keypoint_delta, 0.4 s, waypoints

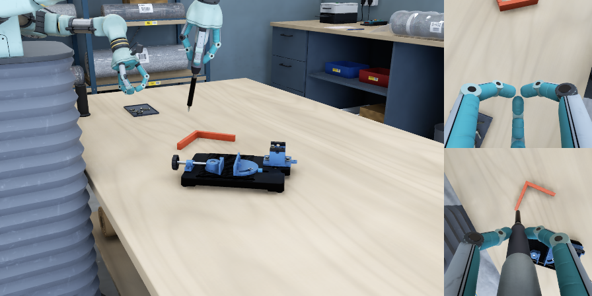R -65 174 1168, -20 96 19, 85 26 -46, 22, tips 0 -19 145, 16 10 146, -16 9 146. L -293 325 1439, 30 86 -41, -21 -36 -91, 10, tips 0 13 132, 11 -6 132, -11 -6 132. Base. Camera 438, 0 34 94, 100 1 0

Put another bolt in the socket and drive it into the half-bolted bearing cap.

R593506433538515474512500480t502524487i470478475m524486484 L512507595415536558400524572t500500500i501500500m499500500 B500500500
